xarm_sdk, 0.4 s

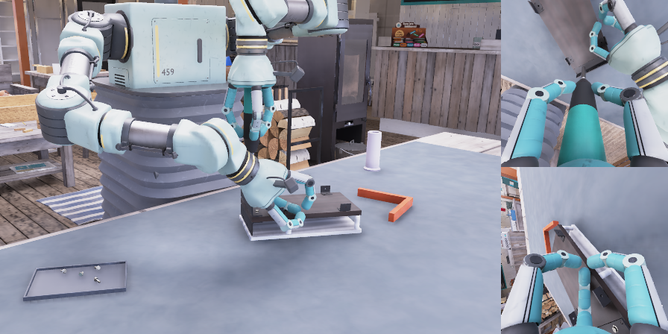R 600 -14 53, 16 76 -62, -39 -53 -75, 11, tips 0 -14 133, 11 7 132, -12 7 133. L 483 -55 197, 0 1 -100, 92 -39 0, 27, tips 0 20 146, 20 -12 146, -18 -11 146. Base. Camera 1268 -629 389, -78 57 -26, 59 81 1
right.set_servo_cartesian([599.7, -13.8, 53.2, -129.6, 12.3, -22.0])
right.set_gripper_position(65)
right.move_thumb(0.0, -13.5, 132.6)
right.move_index(11.3, 6.6, 132.4)
right.move_middle(-11.8, 6.8, 132.8)
left.set_servo_cartesian([483.3, -55.3, 197.3, -179.8, -0.3, 67.2])
left.set_gripper_position(164)
left.move_thumb(0.0, 20.4, 146.1)
left.move_index(20.3, -11.7, 146.2)
left.move_middle(-18.4, -10.6, 146.1)
base.move(0.0, 0.0, 0.0)

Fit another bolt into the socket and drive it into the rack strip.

right.set_servo_cartesian([598.7, -14.4, 48.6, -129.6, 12.0, -22.0])
right.set_gripper_position(88)
right.move_thumb(0.0, -13.3, 132.4)
right.move_index(11.5, 6.7, 132.4)
right.move_middle(-12.6, 14.7, 135.0)
left.set_servo_cartesian([483.8, -56.0, 195.4, -179.9, -0.3, 67.2])
left.set_gripper_position(75)
left.move_thumb(2.0, -1.6, 135.0)
left.move_index(-13.5, 6.3, 122.2)
left.move_middle(11.6, 3.4, 126.2)
